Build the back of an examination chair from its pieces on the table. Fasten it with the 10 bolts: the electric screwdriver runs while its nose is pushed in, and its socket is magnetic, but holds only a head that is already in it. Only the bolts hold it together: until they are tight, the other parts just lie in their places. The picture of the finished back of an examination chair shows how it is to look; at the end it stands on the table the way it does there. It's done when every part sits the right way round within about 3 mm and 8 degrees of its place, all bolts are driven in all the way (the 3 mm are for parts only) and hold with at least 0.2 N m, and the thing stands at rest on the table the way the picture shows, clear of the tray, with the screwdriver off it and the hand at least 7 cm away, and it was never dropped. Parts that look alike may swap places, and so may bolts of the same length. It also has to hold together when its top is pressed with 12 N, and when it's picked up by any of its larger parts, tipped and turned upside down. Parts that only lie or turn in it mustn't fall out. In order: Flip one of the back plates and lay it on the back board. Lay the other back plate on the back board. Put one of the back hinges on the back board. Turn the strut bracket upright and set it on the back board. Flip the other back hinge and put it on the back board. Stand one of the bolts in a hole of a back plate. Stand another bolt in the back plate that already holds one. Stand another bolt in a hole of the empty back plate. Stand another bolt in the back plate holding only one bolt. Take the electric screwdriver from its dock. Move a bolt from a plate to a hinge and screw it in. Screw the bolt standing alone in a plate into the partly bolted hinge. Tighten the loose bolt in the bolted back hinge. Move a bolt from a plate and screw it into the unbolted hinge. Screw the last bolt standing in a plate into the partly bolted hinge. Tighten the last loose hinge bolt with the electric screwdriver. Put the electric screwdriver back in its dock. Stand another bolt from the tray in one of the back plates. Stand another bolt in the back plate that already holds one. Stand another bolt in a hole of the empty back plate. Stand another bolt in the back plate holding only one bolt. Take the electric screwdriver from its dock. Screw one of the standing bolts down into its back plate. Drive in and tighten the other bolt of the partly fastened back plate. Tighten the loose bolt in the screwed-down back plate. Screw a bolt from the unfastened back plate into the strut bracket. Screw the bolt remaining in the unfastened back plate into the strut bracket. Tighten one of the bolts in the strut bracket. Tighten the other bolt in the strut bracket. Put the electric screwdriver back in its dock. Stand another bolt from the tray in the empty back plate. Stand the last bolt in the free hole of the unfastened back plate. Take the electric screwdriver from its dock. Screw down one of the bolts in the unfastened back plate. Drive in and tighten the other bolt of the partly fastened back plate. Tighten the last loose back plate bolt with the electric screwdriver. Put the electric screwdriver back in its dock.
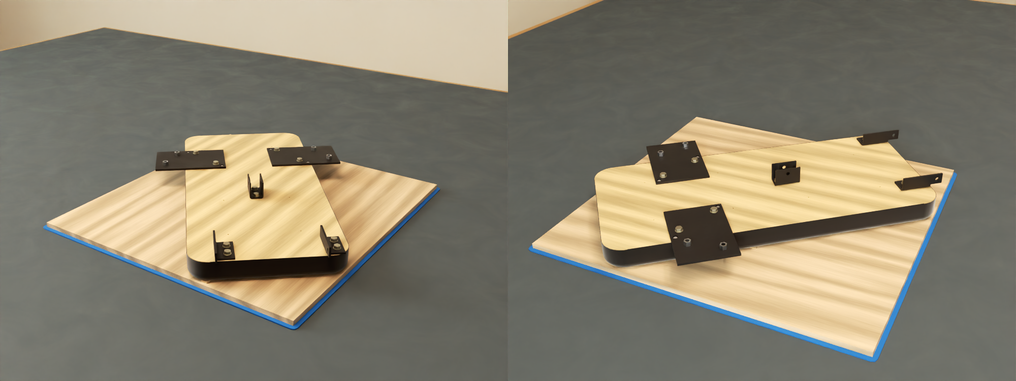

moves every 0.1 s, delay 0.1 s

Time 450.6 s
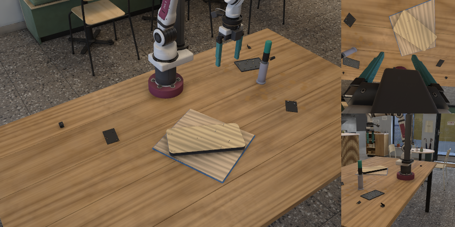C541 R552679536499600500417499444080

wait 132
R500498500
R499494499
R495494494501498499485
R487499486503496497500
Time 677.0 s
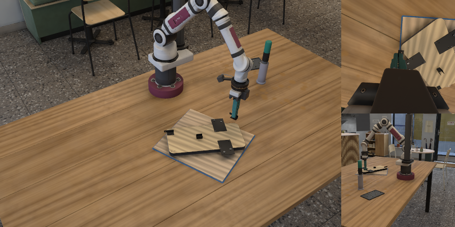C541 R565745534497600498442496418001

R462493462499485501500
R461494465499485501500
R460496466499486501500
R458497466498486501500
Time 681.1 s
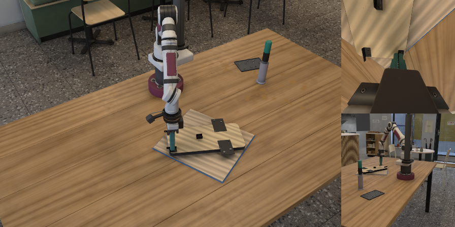C541 R500750491500600494512494401001

R500501500
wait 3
R500501500500500500514
R500501500500500500510
hold
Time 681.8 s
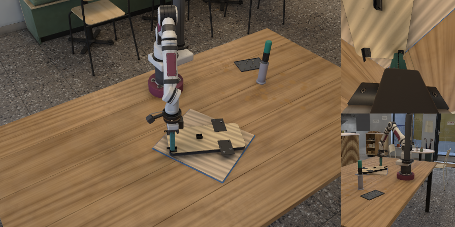C541 R500750491500600494512494401001

hold
hold
R500496500
R500491501
R503486501
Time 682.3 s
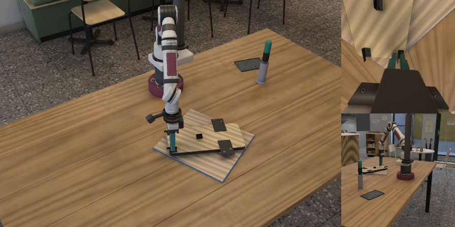C541 R500749491500600494512494401011

R506482501501500500500
R508481502
R509483502
R507488502
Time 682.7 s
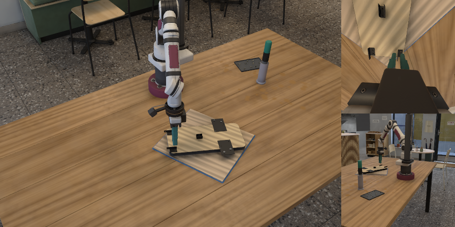C541 R503742492500600494512494401011

R505493501
hold
hold
R501500500
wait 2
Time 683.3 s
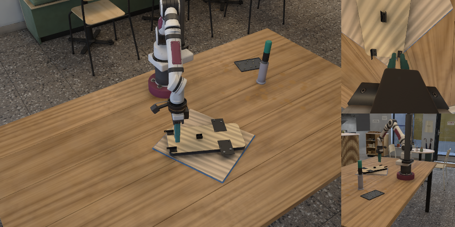C541 R505739492500600495512495401011

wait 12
R499501500
R498503499
R496505499
R494508498
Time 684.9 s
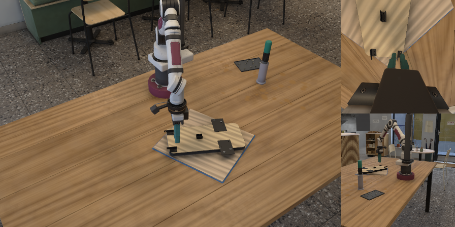C541 R505740492500600495512495401011

R492512498
R492515498
R493515498499500501500
R496513498
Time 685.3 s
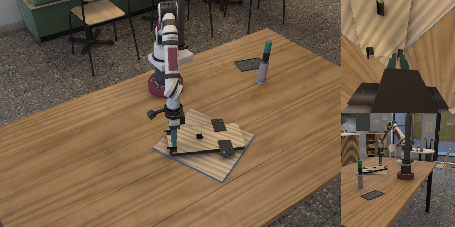C541 R501745491500600495512495401011

R498511499
R499508499500500500500
R500505500
hold
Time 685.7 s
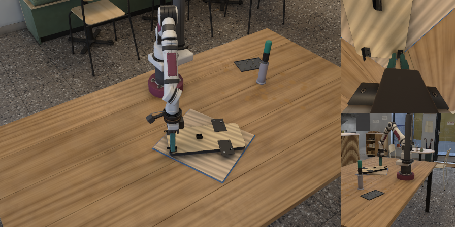C541 R500749491500600494512494401011

hold
R500500500500500500489
hold
hold
hold
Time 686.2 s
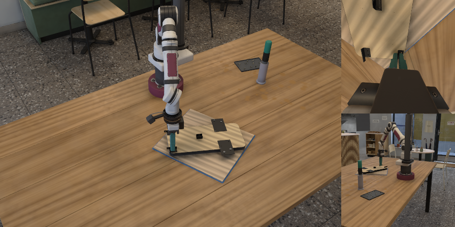C541 R501750491500600494512494401004

hold
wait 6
R500499500
hold
R500498500
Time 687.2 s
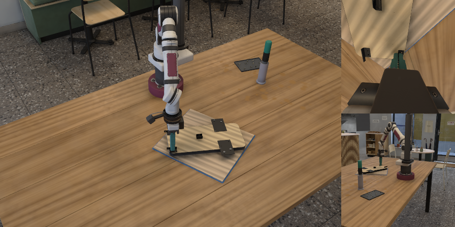C541 R501750491500600494512494401001

R500497500
hold
R500499501
R500499501
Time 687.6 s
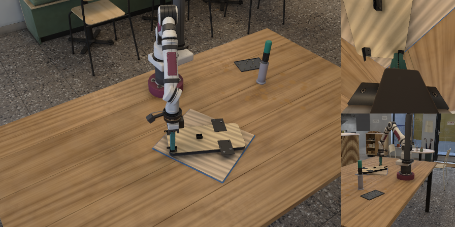C541 R501749491500600494512494401001

hold
hold
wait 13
R500501501
R499503501
